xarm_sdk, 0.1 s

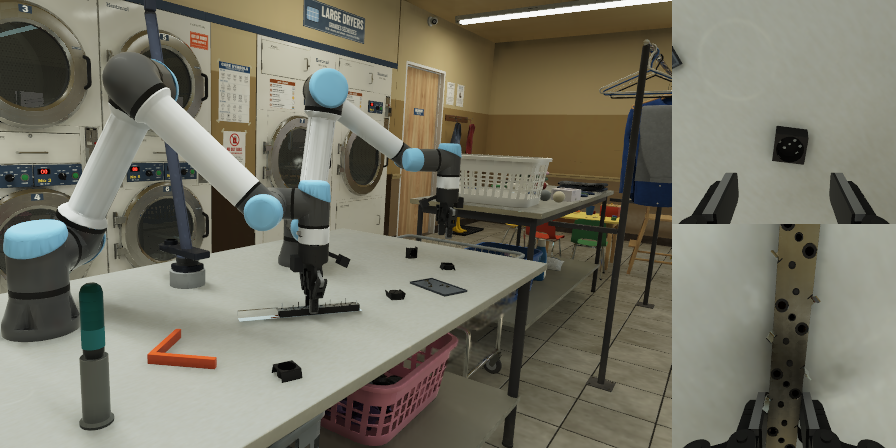R 436 48 798, 0 0 -100, 88 -47 0, 22. L 463 713 896, 1 1 -100, -73 68 0, 62. Camera 1199 -854 1196, -60 78 -17, 79 62 4
right.set_servo_cartesian([435.8, 48.0, 797.6, 179.8, 0.0, 62.1])
right.set_gripper_position(215)
left.set_servo_cartesian([462.6, 712.7, 895.8, -179.8, 0.7, -133.0])
left.set_gripper_position(620)

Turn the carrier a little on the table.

right.set_servo_cartesian([432.2, 49.4, 797.2, 179.8, -0.1, 72.0])
right.set_gripper_position(158)
left.set_servo_cartesian([462.6, 712.8, 895.8, -179.8, 0.7, -133.0])
